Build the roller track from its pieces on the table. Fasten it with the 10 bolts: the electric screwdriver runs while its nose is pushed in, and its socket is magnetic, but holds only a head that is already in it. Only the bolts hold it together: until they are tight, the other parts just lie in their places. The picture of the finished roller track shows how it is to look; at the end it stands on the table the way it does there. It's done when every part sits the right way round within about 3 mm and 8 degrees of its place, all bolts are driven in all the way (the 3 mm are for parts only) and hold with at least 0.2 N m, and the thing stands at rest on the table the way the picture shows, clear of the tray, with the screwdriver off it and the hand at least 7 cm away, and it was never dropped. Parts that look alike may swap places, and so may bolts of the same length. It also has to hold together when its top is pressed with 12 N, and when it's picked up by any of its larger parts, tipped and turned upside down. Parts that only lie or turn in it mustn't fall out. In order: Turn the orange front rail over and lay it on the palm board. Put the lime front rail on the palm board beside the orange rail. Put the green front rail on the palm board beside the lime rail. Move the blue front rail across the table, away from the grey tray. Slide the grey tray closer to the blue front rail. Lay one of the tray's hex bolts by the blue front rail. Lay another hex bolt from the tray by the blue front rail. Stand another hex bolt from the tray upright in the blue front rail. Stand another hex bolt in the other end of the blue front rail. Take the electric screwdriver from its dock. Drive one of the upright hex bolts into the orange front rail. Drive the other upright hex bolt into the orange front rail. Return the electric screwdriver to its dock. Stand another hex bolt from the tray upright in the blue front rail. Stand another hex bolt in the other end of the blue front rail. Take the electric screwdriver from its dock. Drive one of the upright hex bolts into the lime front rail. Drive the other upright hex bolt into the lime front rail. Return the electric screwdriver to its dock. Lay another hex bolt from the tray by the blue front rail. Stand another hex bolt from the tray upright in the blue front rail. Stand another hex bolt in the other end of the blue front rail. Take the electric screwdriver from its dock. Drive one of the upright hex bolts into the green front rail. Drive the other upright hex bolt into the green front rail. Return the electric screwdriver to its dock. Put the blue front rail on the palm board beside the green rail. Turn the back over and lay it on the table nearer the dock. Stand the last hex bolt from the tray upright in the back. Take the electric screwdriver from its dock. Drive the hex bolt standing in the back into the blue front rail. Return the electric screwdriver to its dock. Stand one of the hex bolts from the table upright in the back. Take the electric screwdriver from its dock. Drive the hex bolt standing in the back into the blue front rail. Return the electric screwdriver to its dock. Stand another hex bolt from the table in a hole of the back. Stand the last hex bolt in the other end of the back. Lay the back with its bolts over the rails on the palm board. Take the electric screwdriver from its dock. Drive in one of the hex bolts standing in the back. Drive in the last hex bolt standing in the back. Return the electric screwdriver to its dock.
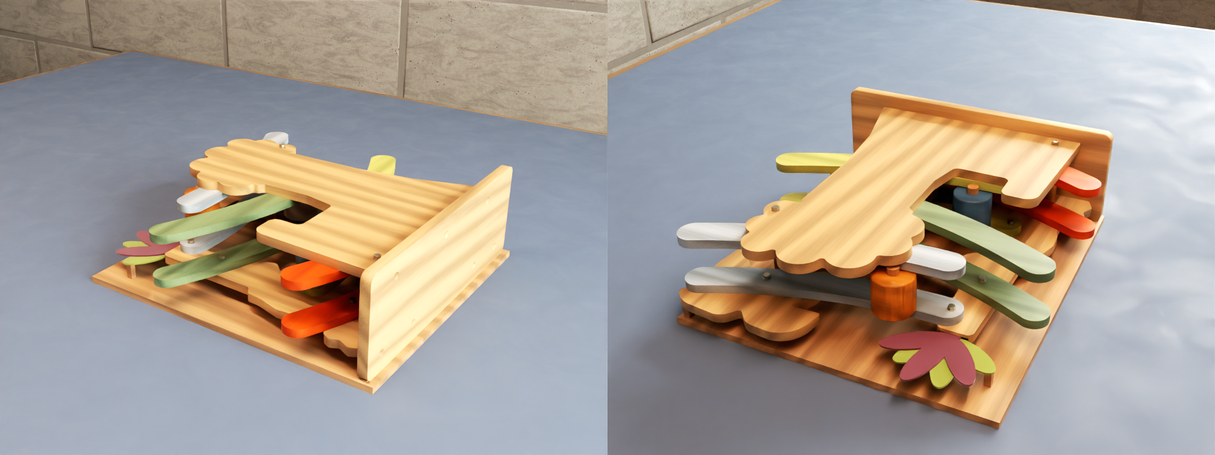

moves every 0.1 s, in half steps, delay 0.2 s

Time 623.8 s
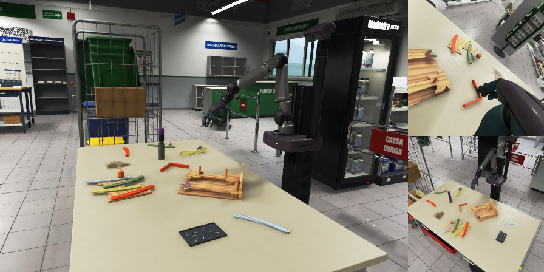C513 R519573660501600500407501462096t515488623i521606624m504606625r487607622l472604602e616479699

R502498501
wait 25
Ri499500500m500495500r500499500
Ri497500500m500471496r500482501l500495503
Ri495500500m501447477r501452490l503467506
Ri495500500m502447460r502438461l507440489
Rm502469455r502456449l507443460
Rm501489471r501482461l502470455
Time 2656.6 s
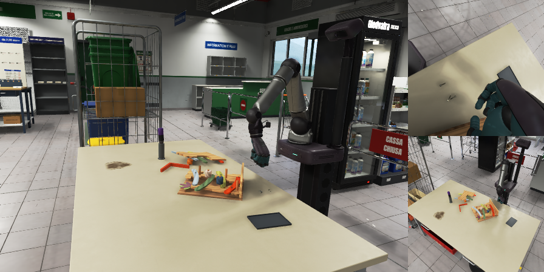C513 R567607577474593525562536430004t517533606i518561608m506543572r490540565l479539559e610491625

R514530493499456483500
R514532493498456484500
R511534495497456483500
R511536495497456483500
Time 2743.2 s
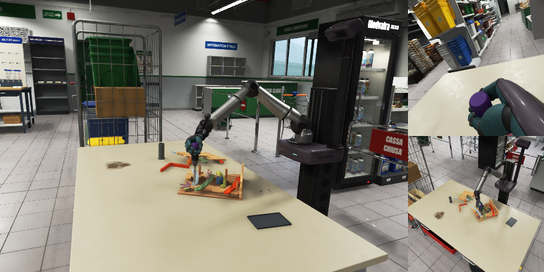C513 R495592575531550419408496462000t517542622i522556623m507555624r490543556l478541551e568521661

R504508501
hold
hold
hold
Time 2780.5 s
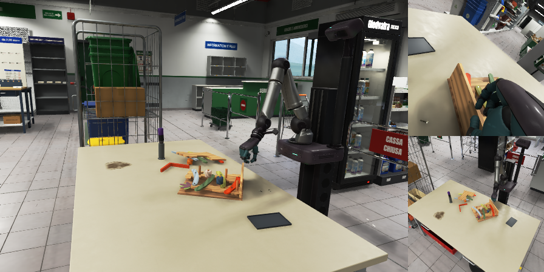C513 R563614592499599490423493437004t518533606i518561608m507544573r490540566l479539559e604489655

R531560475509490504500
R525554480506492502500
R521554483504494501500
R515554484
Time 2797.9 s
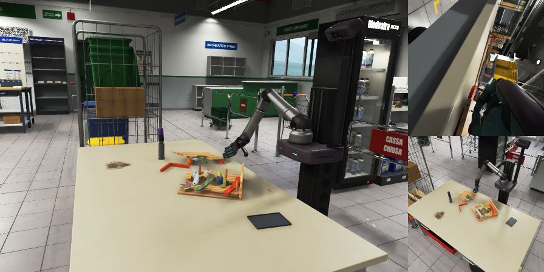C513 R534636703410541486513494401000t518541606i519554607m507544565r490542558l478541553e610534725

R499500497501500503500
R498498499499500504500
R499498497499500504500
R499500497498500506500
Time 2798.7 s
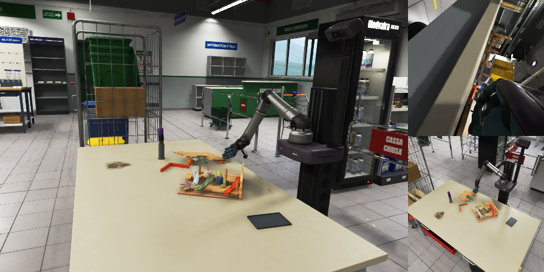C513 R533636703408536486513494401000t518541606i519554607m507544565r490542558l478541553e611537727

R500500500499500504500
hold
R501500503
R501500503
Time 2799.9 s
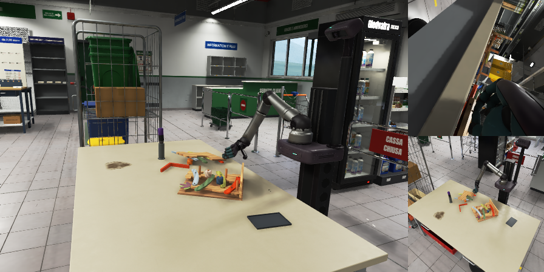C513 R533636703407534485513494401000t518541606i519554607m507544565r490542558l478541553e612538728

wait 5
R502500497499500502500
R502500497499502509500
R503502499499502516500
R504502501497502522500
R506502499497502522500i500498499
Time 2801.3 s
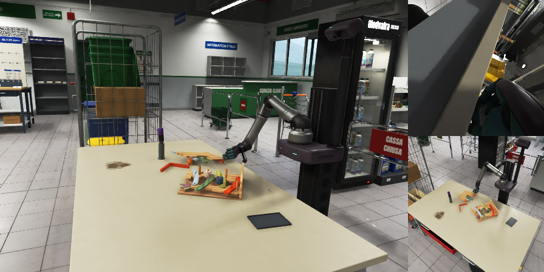C513 R534636703403520486513494401000t518541606i519554607m507544565r490542558l478541553e615544731

Rt500497500i500503500m500499503r500500502l500500502
Rm500499505r500500503l500499504
Ri499502501m499500506r500500504
Ri499501501m499500506
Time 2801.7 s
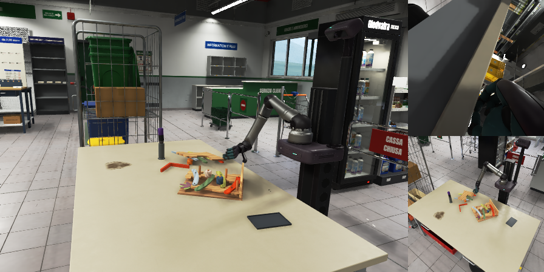C513 R534636703403520487513494401000t518538606i519556607m507543568r490542560l478541555e615544731

Rt499499501l500500502
Rt500496501i500503500r499500502
Rm500500501l500500502
Rt500497500
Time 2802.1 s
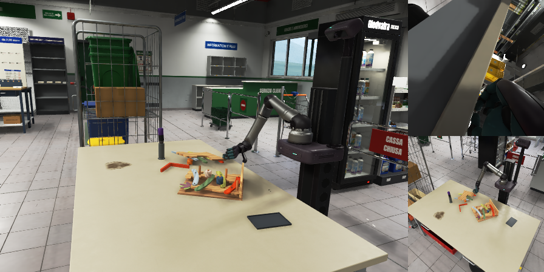C513 R534636703403521487513494401000t518536606i518558608m506543573r490542563l478540558e615544731

Rm500500501r500499501
Rl501499501
R501496498
R501490498499498497500r500499501
R506478499501500491500
R507470500501500484500i500501500
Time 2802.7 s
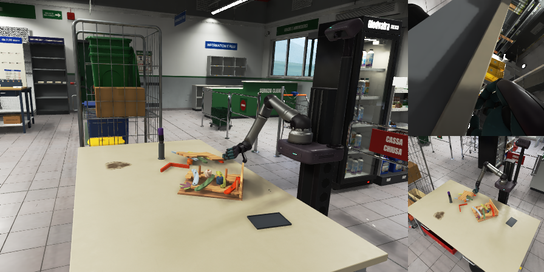C513 R534636703403521486513494401004t518533606i519560608m506543574r490541565l479539560e615543731

R510462499503500473500
R510460499505500467500e493418460
R510464499505500470500
R507474500503500478500
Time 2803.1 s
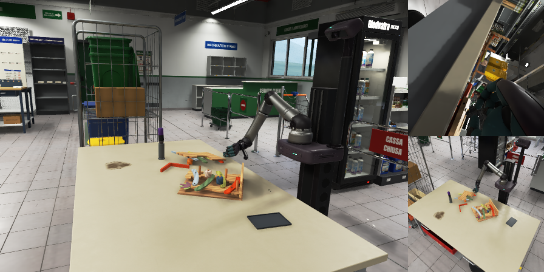C513 R535632704406531486512494401004t518533606i519561608m506543574r490540566l479539560e614532726

R506486499
hold
R501496498501500498500
R501498498
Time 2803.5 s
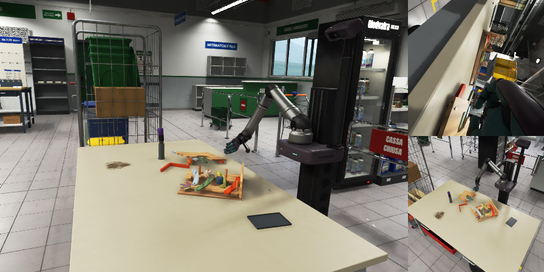C513 R536628704410542487511494401004t518533606i519561608m506543574r490540566l479539560e614526723

hold
hold
hold
hold
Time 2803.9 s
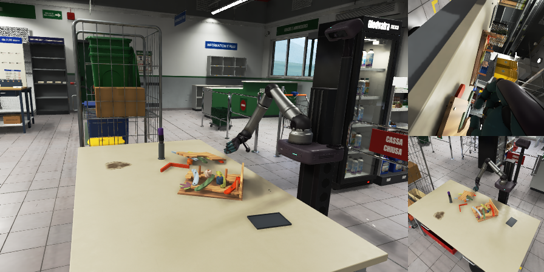C513 R536628704411543487511494401004t518533606i519561608m506543574r490540566l479539560e613525722

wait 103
R502494497
R504488491
R505476477498500499500
R508462459494502494500
R506448439490504489500
R503440418486506481500
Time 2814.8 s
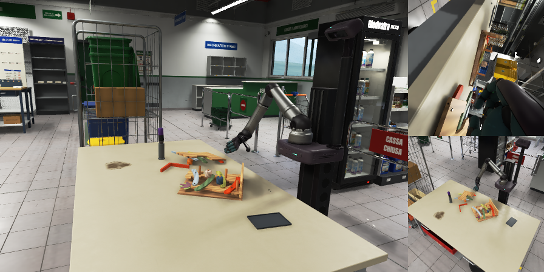C513 R537626702411544487511493401004t518533606i519561608m506543574r490540566l479539560e614522720

R502440403483508475500e503432445
R500446390479510470500
R499452385477512466500
R500458380478512464500
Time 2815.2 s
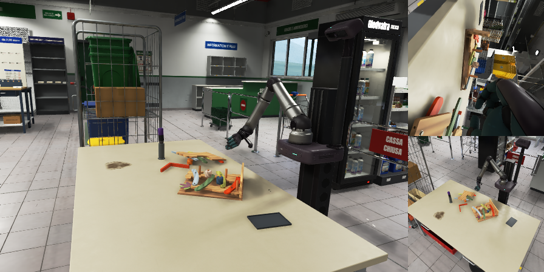C513 R537616688416553487506484401004t518533606i519561608m506543574r490540566l479539560e614510711

R499464377480512461500
R504472373483514460500e491450430
R510478372486516460500
R518480371489516459500
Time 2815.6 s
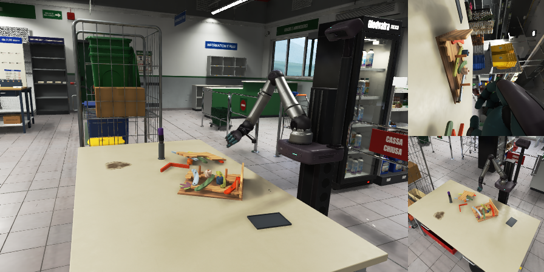C513 R537610670426566485495473404004t518533606i519561608m506543574r490540566l479539560e613503702

R522482371492516461500
R526486376495518461500
R528494382496520462500e505470434
R529502387499524461500
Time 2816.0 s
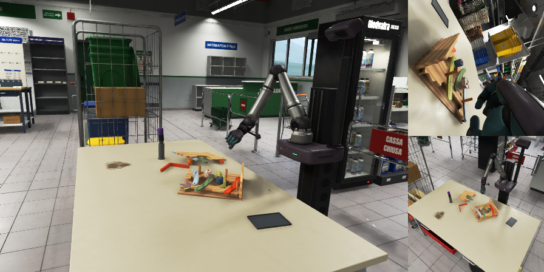C513 R540607645445582486477469408004t518533606i519561608m506543574r490540566l479539560e612493685

R534508391501524462500
R539508394503526463500
R543508399505526467500
R546512408505528470500
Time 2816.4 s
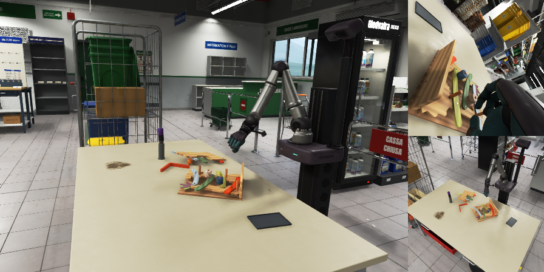C513 R546608626464593492458476413004t518533606i519561608m506543574r490540566l479539560e612489675

R548518419507528476500
R549520429507530478500
R551522438507530483500e510488404
R552524446505530484500
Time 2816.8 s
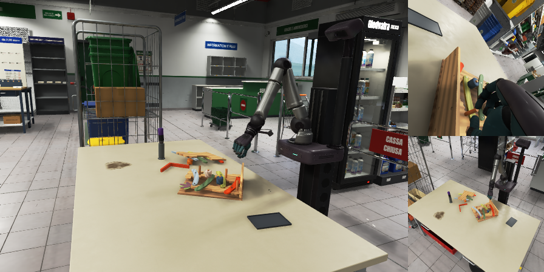C513 R554611610481598500440488421004t518533606i519561608m506543574r490540566l479539560e612486659

R555528452504530486500e510498416
R556532455505532489500
R558538459504534491500
R562546464502536494500
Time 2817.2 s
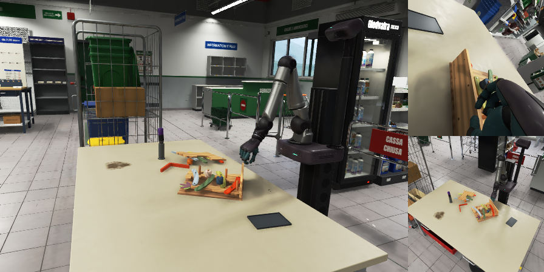C513 R563616601490599505427496432004t518533606i519561608m506543574r490540566l479539560e613486643

R564556468498540496500
R566564469495542497500
R565568471492542497500
R561568473490538501500
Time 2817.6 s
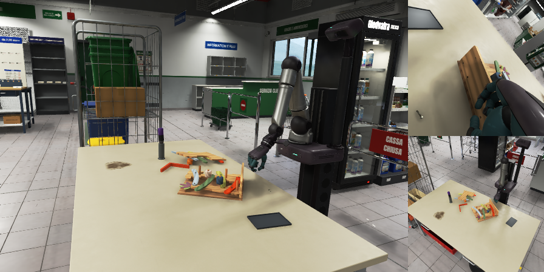C513 R572623595495600507415500447004t518533606i519561608m506543574r490540566l479539560e613488631

R551562476490532501500
R540552479490524501500
R528538483491516499500
R517524489
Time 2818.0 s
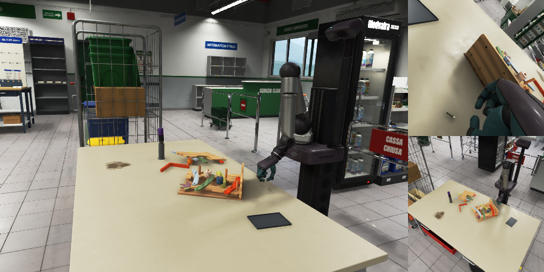C513 R583636589497600503405498470004t518533606i519561608m506543574r490540566l479539560e606499611

R509512494496504499500
hold
hold
hold
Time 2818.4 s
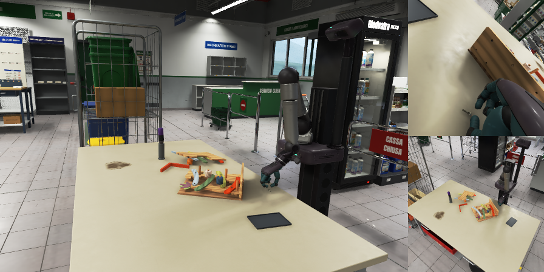C513 R586640586497600499403497475004t518533606i519561608m506543574r490540566l479539560e604503607

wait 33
R502500501
R500502500500502500500
R502508497500504500500
R502512494500508500500
R504518493500508500500
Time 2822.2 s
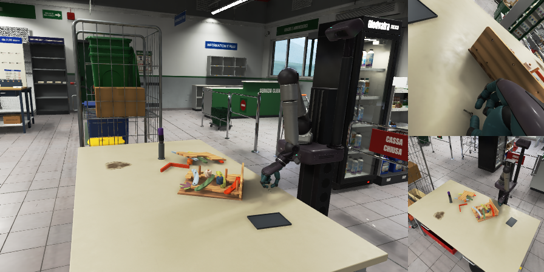C513 R586640586497600499403497476004t518533606i519561608m506543574r490540566l479539560e603503606

R502520494500506500500
R502518497500504500500
R500512500
R502506501i499500500
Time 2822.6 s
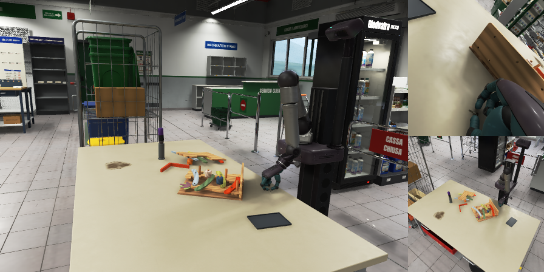C513 R586644584497600499402497480004t518533606i519561608m506543574r490540566l479539560e602507603

R502506501
Rt500501501i499498501
Rt501502500i500499500m500500499
Rt501504499i501497499m500500497r500500498l500500498
Rt501506498i501495498r500500497l501500497
Rm500500497
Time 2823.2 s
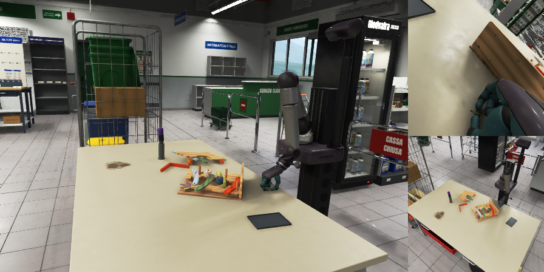C513 R586644584497600499402497481002t517535605i518560607m506543573r490540565l479539559e602507602

Rm500500497r500500497l501501497
Rt500502500i500498500m500500497r500500497
Ri500498500m500500497l500500498
Rt500502500i500498500m500500497r500501497l500500498
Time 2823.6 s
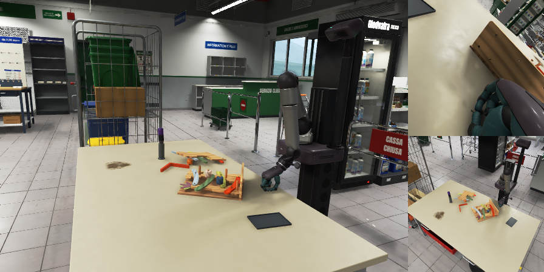C513 R586644584497600499402497481000t518540604i519556605m506543569r490540561l479540556e602507602

Ri500497501m500500497l500500498
Rt500502499i500497500m500500497r500501497l500501498
Rm500500497l500501498
R501498503t500503499i500497499m500501498r500501498
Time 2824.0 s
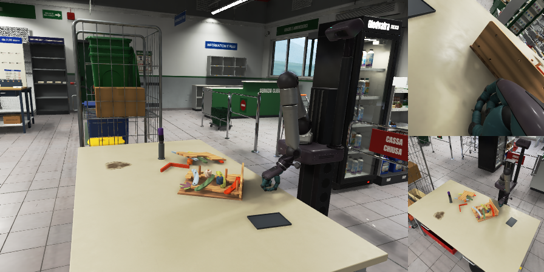C513 R586644584497600499402497481000t518541604i519555605m506543565r490541558l479540553e602507602

R501494503t500502500i500497500l500501499
R501488503r500502499
R501484503t500504499i500496499
R502480501i501496498
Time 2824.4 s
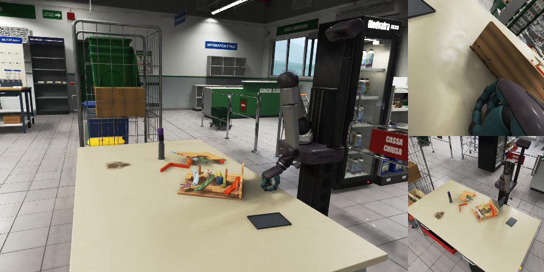C513 R586644584497600500402497481000t518541605i519554606m506544563r490542556l478541552e602506603

R503478502m500501499
R502480501t501505498i501495498
R502484501
R502490501i501495497
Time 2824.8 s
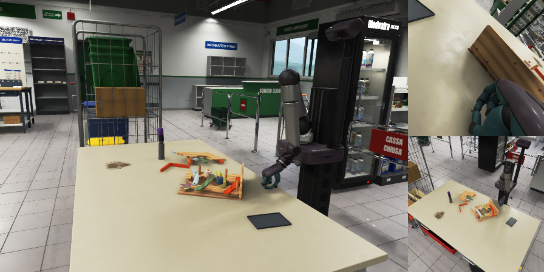C513 R587640584497600499402497481000t518541605i519554607m506545563r490543556l478541551e605503605

R502492501
hold
hold
hold
